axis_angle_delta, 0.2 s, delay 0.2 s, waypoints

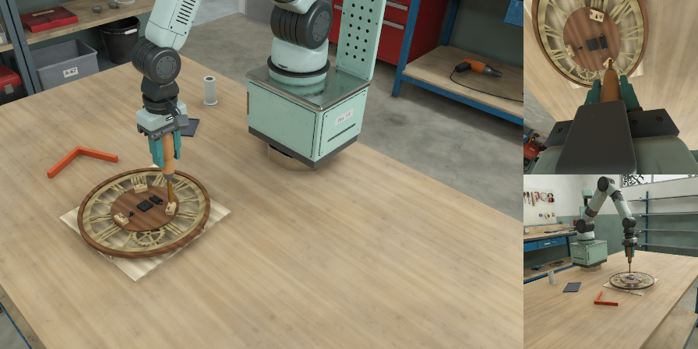R 429 -32 183, 1 -1 -100, -100 -2 -1, 34. Camera 889 698 791, -57 -54 -62, -70 71 2

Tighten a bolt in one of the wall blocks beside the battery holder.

position: -0.1 0.1 -0.4; rotation: 0.61 0.79 0.03 0.9; gripper: 0.0
